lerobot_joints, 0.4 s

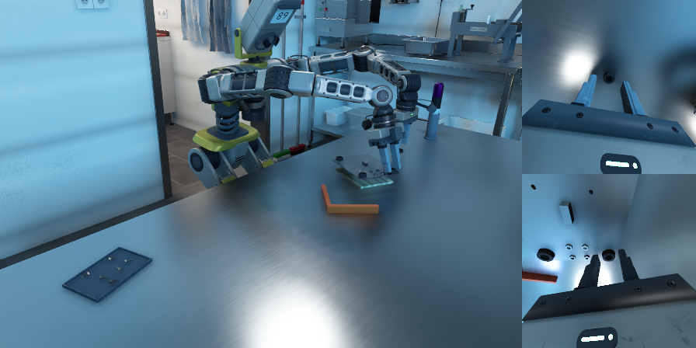R joints 103 3 -117 46 -78 69 -127, 651 -76 51, 34 -7 -94, 20 98 0, 34. L joints 104 27 -113 66 -71 81 -149, 562 193 36, 0 0 -100, -6 -100 0, 44. Torso joints 230. Base. Camera 1098 -1178 521, -60 69 -40, 76 66 0
{"right_j1.pos": 103.1, "right_j2.pos": 3.2, "right_j3.pos": -117.1, "right_j4.pos": 45.8, "right_j5.pos": -78.1, "right_j6.pos": 68.5, "right_j7.pos": -126.8, "right_grip.pos": 31, "left_j1.pos": 104.4, "left_j2.pos": 26.9, "left_j3.pos": -112.9, "left_j4.pos": 65.9, "left_j5.pos": -71.3, "left_j6.pos": 80.7, "left_j7.pos": -148.7, "left_grip.pos": 40, "t1.pos": 229.9, "forward.pos": 0.0, "left.pos": 0.0, "turn_left.pos": 0.0}

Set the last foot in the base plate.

{"right_j1.pos": 103.1, "right_j2.pos": 3.1, "right_j3.pos": -117.1, "right_j4.pos": 45.7, "right_j5.pos": -78.1, "right_j6.pos": 68.5, "right_j7.pos": -126.8, "right_grip.pos": 30, "left_j1.pos": 103.8, "left_j2.pos": 26.9, "left_j3.pos": -113.0, "left_j4.pos": 65.9, "left_j5.pos": -71.6, "left_j6.pos": 80.1, "left_j7.pos": -148.7, "left_grip.pos": 40, "t1.pos": 229.9, "forward.pos": 0.0, "left.pos": 0.0, "turn_left.pos": 0.0}
